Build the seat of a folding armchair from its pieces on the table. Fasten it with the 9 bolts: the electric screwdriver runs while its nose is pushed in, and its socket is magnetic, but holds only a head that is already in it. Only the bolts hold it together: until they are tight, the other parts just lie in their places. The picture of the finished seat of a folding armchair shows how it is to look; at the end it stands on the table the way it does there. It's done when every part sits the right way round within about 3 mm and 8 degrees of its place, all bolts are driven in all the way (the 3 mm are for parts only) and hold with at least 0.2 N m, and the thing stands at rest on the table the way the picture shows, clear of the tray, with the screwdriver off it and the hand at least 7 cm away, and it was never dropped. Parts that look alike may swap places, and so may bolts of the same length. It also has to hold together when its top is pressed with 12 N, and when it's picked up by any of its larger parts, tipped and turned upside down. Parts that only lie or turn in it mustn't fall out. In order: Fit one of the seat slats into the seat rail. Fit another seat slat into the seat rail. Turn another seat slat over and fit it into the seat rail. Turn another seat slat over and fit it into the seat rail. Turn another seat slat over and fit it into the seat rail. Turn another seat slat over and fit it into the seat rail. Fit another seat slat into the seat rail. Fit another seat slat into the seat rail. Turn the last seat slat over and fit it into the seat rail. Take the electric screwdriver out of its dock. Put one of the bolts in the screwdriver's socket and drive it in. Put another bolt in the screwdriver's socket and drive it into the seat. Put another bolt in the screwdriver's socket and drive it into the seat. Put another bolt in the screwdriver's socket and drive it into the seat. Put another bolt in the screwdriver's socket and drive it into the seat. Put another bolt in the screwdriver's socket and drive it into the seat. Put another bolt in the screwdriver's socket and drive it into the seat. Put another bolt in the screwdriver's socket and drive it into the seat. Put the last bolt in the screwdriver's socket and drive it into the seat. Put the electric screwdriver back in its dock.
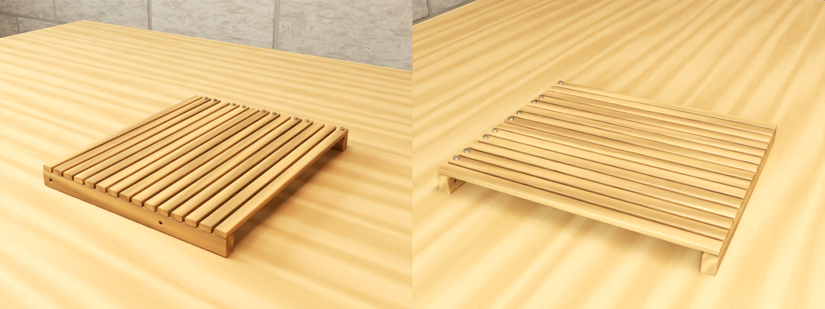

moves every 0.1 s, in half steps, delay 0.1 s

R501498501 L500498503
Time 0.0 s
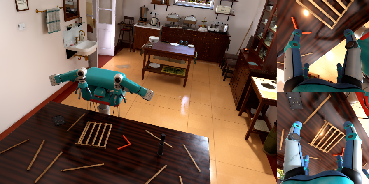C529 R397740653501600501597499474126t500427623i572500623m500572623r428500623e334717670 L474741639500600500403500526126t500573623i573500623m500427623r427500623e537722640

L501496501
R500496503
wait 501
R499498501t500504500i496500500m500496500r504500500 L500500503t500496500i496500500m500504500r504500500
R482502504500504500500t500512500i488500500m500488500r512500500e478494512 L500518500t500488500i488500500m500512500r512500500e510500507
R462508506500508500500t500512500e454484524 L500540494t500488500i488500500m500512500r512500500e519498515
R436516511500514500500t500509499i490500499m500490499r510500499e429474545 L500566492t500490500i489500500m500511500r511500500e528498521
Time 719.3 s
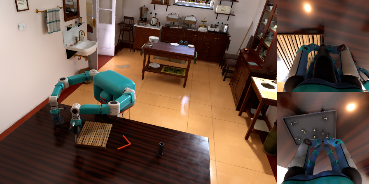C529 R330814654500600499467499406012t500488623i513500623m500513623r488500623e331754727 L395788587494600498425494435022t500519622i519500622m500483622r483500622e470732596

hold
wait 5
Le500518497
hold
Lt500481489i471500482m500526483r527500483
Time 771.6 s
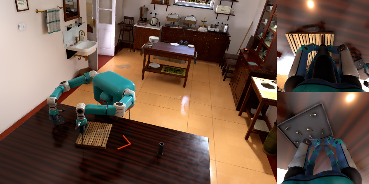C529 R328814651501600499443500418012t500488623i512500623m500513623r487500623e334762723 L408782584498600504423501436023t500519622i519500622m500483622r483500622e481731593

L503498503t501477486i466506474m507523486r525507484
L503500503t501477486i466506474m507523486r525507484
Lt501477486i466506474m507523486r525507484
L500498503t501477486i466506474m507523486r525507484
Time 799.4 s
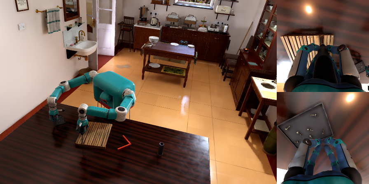C529 R328814651501600499443500418012t500488623i512500623m500513623r487500623e334762723 L408787585493600496423492436023t500519622i519500622m500483622r483500622e484741591

Li469497480m497531478r532497477
Li469497480m497531478r532497477
Li469497480m497531478r532497477
Li469497480m497531478r532497477
Lt499479488i469497480m497531478r532497477
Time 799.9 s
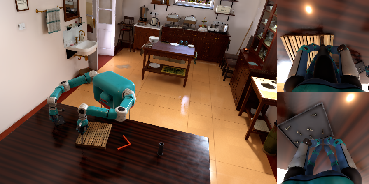C529 R328814651501600499443500418012t500488623i512500623m500513623r487500623e334762723 L408787585493600496423492436023t500519622i519500622m500483622r483500622e484741591

Lt499479488i469497480m497531478r532497477
Lt499479488i469497480m497531478r532497477
Lt499479488i469497480m497531478r532497477
R510502502 Li469497480m497531477r532497476
R521510505 Li469497480m497531477r532497476
R531516507 Li469497480m497531477r532497476
R534520507 Li469497480m497531477r532497476
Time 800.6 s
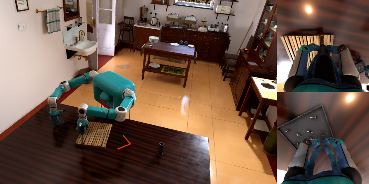C529 R329815651501600499443500418012t500488623i512500623m500513623r487500623e334763724 L408787585493600496423492436023t500519622i519500622m500483622r483500622e484741591

R527520505 Li469497480m497531477r532497476
R516516502 Li469497480m497531477r532497476
R507514499 Li469497480m497531477r532497476
R503514500 Lt499479488i469497480m496531477r532497476
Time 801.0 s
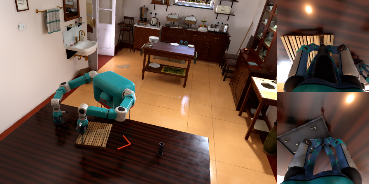C529 R335820652501600499443500418012t500488623i512500623m500513623r487500623e334766725 L408787585493600496423492436023t500519622i519500622m500483622r483500622e484741591

R501510501 Lt499479488i469497480m496531477r532497476
Lt499479488i469497480m496531477r532497476
Lt499479488i469497480m496531477r532497476
R500496500 Lt499479488i469497480m496531477r532497476
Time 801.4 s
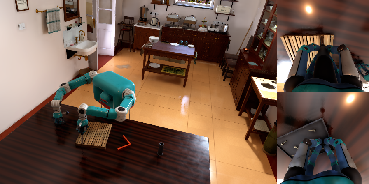C529 R335822652501600499443500418012t500488623i512500623m500513623r487500623e334768725 L408787585493600496423492436023t500519622i519500622m500483622r483500622e484741591

Lt499479488i469497480m496531477r532497476
Lt499479488i469497480m496531477r532497476
Lt499479488i469497480m496531477r532497476
Lt499479488i470497480m496531477r532497476
R500500500 Lt499479488i470497480m496531477r532497476
R500502500 Lt499479488i470497481m496531477r533497476
R501504501 Lt499479488i470497481m496531477r533497476
Rt500504500i495500500m500495500r505500500 Lt499479488i470497481m496531477r533497476
Rr504500500 Lt499479488i470497481m496531477r532497476
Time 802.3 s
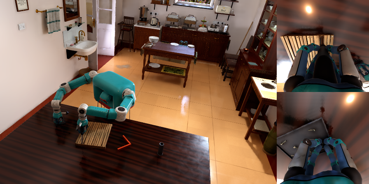C529 R335823652501600499443500418011t500488623i512500623m500513623r488500623e335768725 L408787585493600496423492436023t500519622i519500622m500483622r483500622e484741591

Rt500504500i495500500r504500500 Lt499479488i470497481m496531477r532497476
Rt500504500i495500500m500495500r505500500 Lt499479488i470497481m496531477r532497476
R500498500t500505500i495500500m500495500 Lt499479488i470496481m496531477r533497476
Rt500505500i495500500m500494500r505500500 Lt499479488i470496481m496531477r533497476
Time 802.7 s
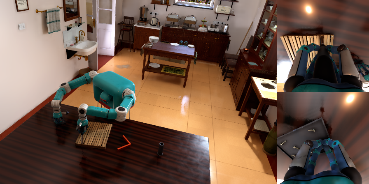C529 R335823652501600499443500418003t500492623i508500624m500508623r492500623e334768725 L408787585493600496423492436023t500519622i519500622m500483622r483500622e484741591

R500506503t500505497i493500496m500493496r507500496 Lt499479488i470496481m496531477r532497476
R500506503t500510494i485500492m500486492r514500492 Lt499479488i470496481m496531477r532497476
R500498503501502501500t500515491i479500487m500480487r520500487 Lt499479488i470496481m496531477r532497476
R500504503 L501502499t499479488i470496481m496531477r532497476
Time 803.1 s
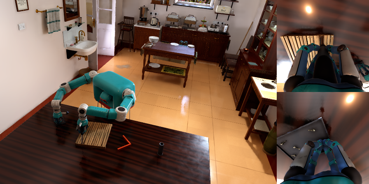C529 R335822652501600499443500418000t500493624i507500624m500506624r494500624e334768725 L408787586493600496423492436023t500519622i519500622m500483622r483500622e484741591

Rt500514492 Lt499479488i470496481m496532477r533497476
R500502500 Lt499479488i470496481m496532477r533497475
Rr518500489 Lt499479488i470496481m496531477r533497476
Lt499479488i470496481m496531477r532497476
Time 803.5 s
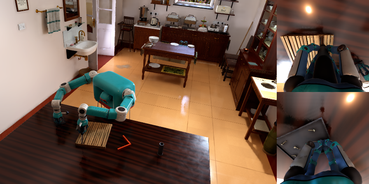C529 R335822652501600499442500418000t500494624i506500624m500505623r494500623e335768725 L408787586493600496423492436023t500519623i519500622m500483622r483500622e484741591

Lt499479488i470496481m496531477r532497476
Lt499479488i470496481m496531477r532497476
R501500501 Lt499479488i470496481m496531477r533497476
Lt499479488i470496481m496531477r533497476
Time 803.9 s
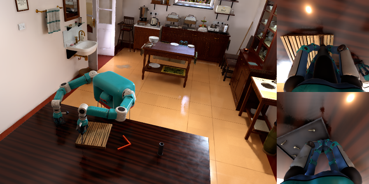C529 R335822652501600499442500418000t500494624i506500624m500505623r495500623e335768725 L408787586493600496423492436023t500519623i519500622m500483622r483500622e484741591

Lt499479488i470496481m496532477r532497476
Lt499479488i470496481m496532477r532497476
Lt499479488i470496481m496532477r532497476
Lt499479488i470496481m496532477r533497476
Lt499479488i470496481m496532476r533497475
Re523558498 Lt499479488i470496481m496532477r532497476
Lt499479488i470496481m496532476r532497476
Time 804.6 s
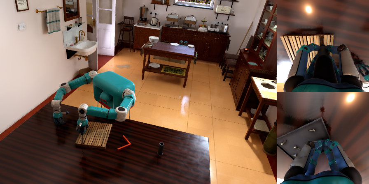C529 R335822652501600499442500418000t500494624i506500624m500505623r495500623e335768725 L408787586493600496423492436023t500519623i519500622m500483622r483500622e484741591

R500502503 Lt499479488i470496481m496532477r532497476
Lt499479488i470496481m496532476r533497475
Lt499479488i470496481m496532476r533497475
Lt499479488i470496481m496532476r532497476
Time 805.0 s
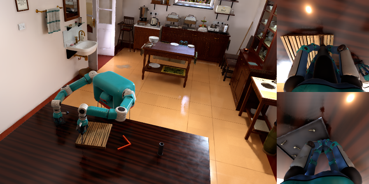C529 R335822652501600499443500418000t500494624i506500624m500505623r495500623e337775725 L408787586493600496423492436023t500519623i519500622m500483622r483500622e484741591

Lt499479488i470496481m496532476r532496476
Lt499479488i470496481m496532476r532497475
Lt499479488i470496481m496532476r533497475
Lt499479488i470496481m496532476r532496475
Lt499479488i470496481m496532476r532496476
Lt499479488i470496481m496532476r532496476
Lt499479488i470496481m496532476r532496475
Lt499479488i470496481m496532476r532496475
Lt499479488i470496481m496532476r532496476
Lt499479488i470496481m496532476r532496476
Lt499479488i470496481m496532476r532496476
Lt499479488i470496481m496532476r532496476
Lt499479488i470496481m496532476r532496476
Lt499480488i470496481m496532476r532496476
Lt499480488i470496481m496532476r532496476
Lt499479488i470496481m496532476r532496476
Lt499479488i470496481m496532476r532496476
Lt499479488i471496481m496532476r532496476
Lt499479488i471496481m495532476r532496476
Lt499479488i471496481m495532476r532496476
Lt499479488i471496481m495532476r532496475
Lt499479488i471496481m495532476r532496475
Lt499479488i471496481m495532476r532496476
Lt499479488i471496481m495532476r532496476
Lt499480488i471496481m495532476r532496476
Lt499480489i471496482m495532476r532496476
Lt499479489i471496482m495532476r532496476
Lt499479489i471496482m495532476r532496476
Lt499479489i471496482m495532476r532496476
Lt499479488i471496482m495532476r532496476
Lt499479488i471496482m495532476r532496476
Lt499479488i471496482m495532476r532496476
Lt499479488i471496482m495532476r532496476
Lt499479488i471496482m495532476r532496476
Lt499479488i471496482m495532476r532496476
Lt499479488i471496482m495532476r532496476
Lt499479488i471496482m495532476r532496476
Lt499479488i471496482m495532476r532496476
Lt499479488i471496482m495532476r532496476
Lt499479488i471496482m495532476r532496476
Lt499479488i471496482m495532476r532496476
R499498501 L506502497499498501500t499479488i471496482m495532476r532496476
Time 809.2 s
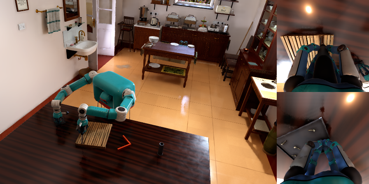C529 R335822652501600499443500418000t500494624i506500624m500505623r495500623e337775725 L408787586493600496423492436023t500519623i519500622m500484622r483500622e484741591

R499488501 L516502493501498510500t499479488i471496482m495532476r532496476
R499478501500498500500 L527504491504500521500t499479488i471496482m495532476r532496476
R501472501499490499500 L536506488505500528500t499479488i471496482m495532476r532496477
R500478503499480496500 L540508487506500533500t499479488i471496482m495532476r532496476
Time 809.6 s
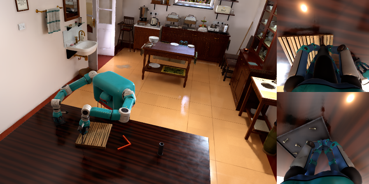C529 R335820652501600499444500417000t500494624i506500624m500505623r495500623e337774725 L412787585482598499425486436023t500519623i519500622m500484622r483500622e491742590

R496486507497460491500 L540512487508500534500t499479488i471496482m495532476r531496477
R493488510496440490500 L541512488506498533500t499479488i471496482m495532476r532496476
R491488514492428488500 L536512491505498528500t499479488i471496482m495532476r532496476
R492488515489424488500 L526510492505500523500t499479488i471496482m495532476r532496477
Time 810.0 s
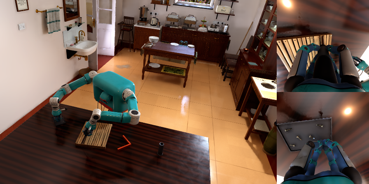C529 R334817654507600498475500403000t500494624i506500624m500505623r495500623e335772726 L419789583459591505430472434023t500519623i519500622m500484622r483500622e510746590

R492490515489424488500 L514502495501500513500t499479488i471496482m495532476r532496477
R491490514486424488500 L504490499t499479488i471496482m495532476r533496475
R491488514483424488500 L500474500t499479488i471496482m495532476r533496475
R490488515482424490500 L496460507496504501500t499479488i471496482m495532476r533496475
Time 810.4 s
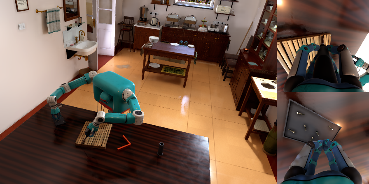C529 R332815657518598495531489406000t500494624i506500624m500505623r495500623e333771730 L421789582452588506432468434023t500520623i519500623m500484621r484500622e518747591

R491488517480426491500 L485464522490516504500t499479488i470496481m495531476r533496475
R491488517478426491500 L471474542484530507500t499479488i470496481m495531476r532496475
R490490515475426491500 L453480564477546511500t499479488i470496481m495531476r532496475
R491490517473426492500 L444484578470556512500t499479488i470496481m495531476r532496475
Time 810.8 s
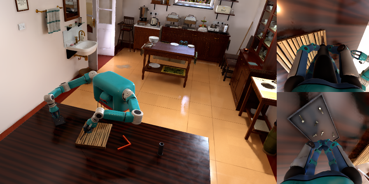C529 R330813660528596492575473439000t500494624i506500624m500505623r495500623e331771734 L417783588450586507424460448023t500520623i519500623m500484621r484500622e516746590

R491490517472428494500 L440486585468560513500t499479488i470496481m495531476r532496475
R490488518469428493500 L438488586468560513500t499479488i470496481m495531476r532496475
R491488517468428492500 L438490583467558515500t499479488i470496481m495531476r532496475
R491488514466430493500 L438490583466556516500t499479488i470496481m495531476r532496475
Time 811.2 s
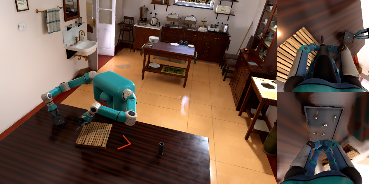C529 R328811663538592490592461493000t500494624i506500624m500505623r495500623e330771737 L403781606445583510416445497023t500520623i519500623m500484621r484500622e504748589

R491490514466434496500 L440488585466556516500t499479488i470496481m495531476r532496475e432500504
R493490513466440496500 L441486583466558516500t499479488i470496481m495531476r532496475
R494492511473454498500 L441482583463556516500t499479488i470496481m495531476r532496475
R497494506482470498500 L438482583463554516500t499479488i470496481m495531476r532496475
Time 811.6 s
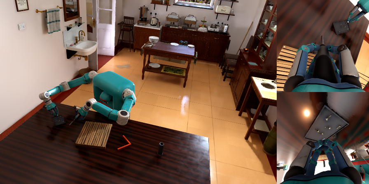C529 R326810666547587487582463544000t500494624i506500624m500505623r495500623e329771739 L389779624441580513432442546023t500520623i519500623m500484621r484500622e489749590

R498496504492486500500 L435482583463554519500t499479488i470496481m495531476r532496475
L434486582463554519500t499479488i470496481m495531477r532496475
L438488583463554519500t499479488i470496481m495531477r532496475
L441490580461552517500t499479488i470496481m495531477r532496475
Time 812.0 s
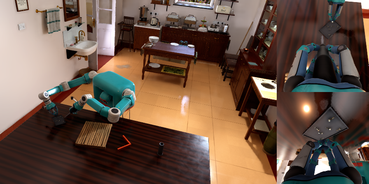C529 R326809666548587487577465554000t500494624i506500624m500505623r495500623e329771739 L374776641437576516466454582023t500520623i519500623m500484621r484500622e471748595

L444496572464546517500t499479488i470496481m495531477r533496475
L449504559471536516500t499479488i470496481m495531477r533496475
L461514537484520509500t499479488i470496481m495531477r532496476
R503496500 L475518518t499479488i470496481m495531477r532496476
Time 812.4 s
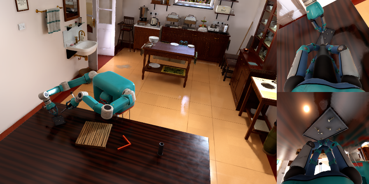C529 R326809666548587487577465554000t500494624i506500624m500505623r495500623e329771739 L362777656433572518498474597023t500520623i519500623m500484621r484500622e456746602

L490510507t499479488i470496481m495531477r532496476
L500500503500500500500t499479488i470496481m495531477r532496476
Lt499479488i470496481m495531477r532496476
Lt499479488i470496481m495531477r532496476
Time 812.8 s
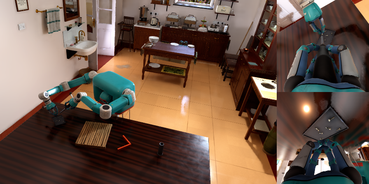C529 R326809666548587487577465554000t500494624i506500624m500505623r495500623e329771739 L360780657433572518500475597023t500520623i519500623m500484621r484500622e453748605

L503496500t499479488i470496481m495531477r532496476
Lt499479488i470496481m495531477r532496476
Lt499479488i470496481m495531477r532496476
Lt499479488i470496481m495531477r532496476
Lt499479488i470496481m495531477r532496476
Lt499479488i470496481m495531477r532496476
Lt499479488i470496481m495531477r532496476
Lt499479488i470496481m495531477r532496476
Lt499479488i470496481m495531477r532496476
Lt499479488i470496481m495531477r532496476
Lt499479488i470496481m495531477r532496476
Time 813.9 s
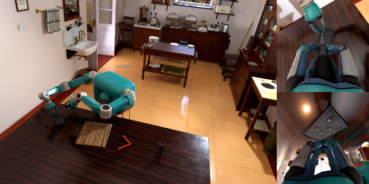C529 R326809666548587487577465554000t500494624i506500624m500505623r495500623e329771739 L360780657433572519500475597023t500520623i519500623m500484621r484500622e453748605

Lt499479488i470496481m495531477r532496476
Lt499479487i470496480m495531477r532496476
Lt499479487i470496480m495531477r532496476
Lt499479487i470496480m495531477r532496476
Lt499479488i470496480m495531477r532496476
Lt499479488i470496480m495531477r532496476
Lt499479488i470496480m495531477r532496476
Lt499479488i470496480m495531477r532496476
Lt499479488i470496480m495531477r532496476
Lt499479488i470496480m495531477r532496476
Lt499479488i470496480m495531477r532497476
Lt499479488i470496481m495530478r532497477
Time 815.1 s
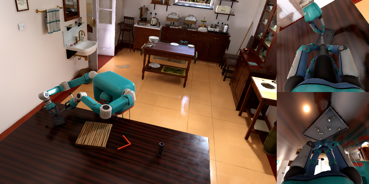C529 R326809666548587487577465554000t500494624i506500624m500505623r495500623e329771739 L360780657433572519500475597023t500520622i519500623m500484621r484500622e453748605

Lt499479488i470496481m495530478r532497477
Lt499479488i470496480m495530478r532497476
Lt499479488i470496480m495530478r532497476
Lt499479488i470496480m495530478r532497476
Lt499479488i470496480m495530478r532497476
Lt499479488i470496480m495530478r532497476
Lt499479488i470496480m495530478r532497476
Lt499479488i470496480m495530478r532497476
Lt499479488i470496480m495530478r532497476
Lt499479488i470496480m495530478r532497476
Lt499479488i470496480m495530478r532497476
Lt499479488i470496480m495530478r532497476
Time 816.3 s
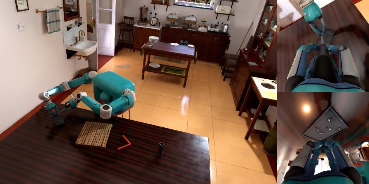C529 R326809666548587487577465554000t500494624i506500624m500505623r495500623e329771739 L360780657433572519500475597023t500520622i519500623m500484621r484500622e453748605

Lt499479488i469496480m495530478r532497477
Lt499479488i469496480m495530478r532497477
Lt499479488i469496480m495530478r532497476
Lt499479488i469496480m495530478r532497476
L501496501507494499500t499479488i469496480m495530478r532497476
L501498501516484496500t499479488i469496480m495530478r532497477
L503500503527472494500t499479488i469496480m495530478r532497477
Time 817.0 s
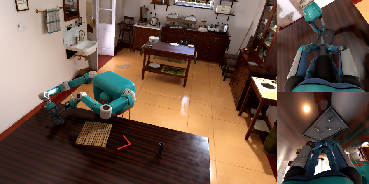C529 R326809666548587487577465554000t500494624i506500624m500505623r495500623e329771739 L360780657433572519498473596023t500520622i519500623m500484621r484500622e453748604

L504500504537462493500t499479488i469496480m495530478r532497476
L506502503537462493500t499479488i469496480m495530478r532497476
L503500500529470492500t499479488i469496480m495530478r532497476
L503498500519480493500t499479488i469496480m495530478r532497477
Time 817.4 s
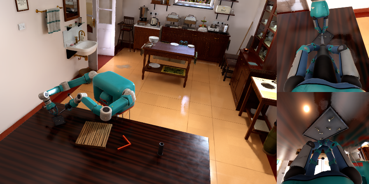C529 R326809666548587487577465554000t500494624i506500624m500505623r495500623e329771739 L360780657432571519476454586023t500520622i519500623m500484621r484500622e454753605

L501496501t499479488i469496480m495530478r532497477
Lt499479488i469496479m495530478r532497476
Lt499479488i469496479m495530478r532497476
Lt499479488i469497479m495530478r532497476
Lt499479488i469497480m495530478r531497477
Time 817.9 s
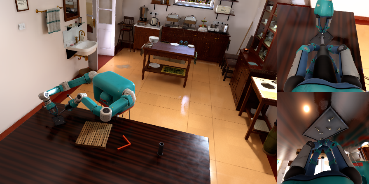C529 R326809666548587487577465554000t500494624i506500624m500505623r495500623e329771739 L360781657433571519465446576023t500520622i519500623m500484621r484500622e453755605

Lt499479488i469497480m495530479r531497477
Lt499479488i469497479m495530478r532497476
Lt499479488i469497479m495530478r532497476
Lt499479488i469497479m495530478r532497476
Lt499479488i469497480m495530479r531497477
Lt499479488i469497480m495530479r531497477
Lt499479488i469497479m495530478r532497476
Lt499479488i469497479m495530478r532497476
Lt499479488i469497479m495530478r532497476
Lt499479488i469497479m495530478r531497477
Lt499479488i469497479m495530478r531497477
Lt499479488i469497479m495530478r532497476
Lt499479488i469497479m495530478r532497476
Lt499479488i469497479m495530479r532497477
Lt499479488i469497479m495530479r531497477
Lt499479488i469497479m495530479r531497477
Lt499479488i469497479m495530478r532497476
Lt499478488i469497479m495530478r532497476
Lt499478488i469497479m495530479r532497477
Lt499479488i469497479m495530479r531497477
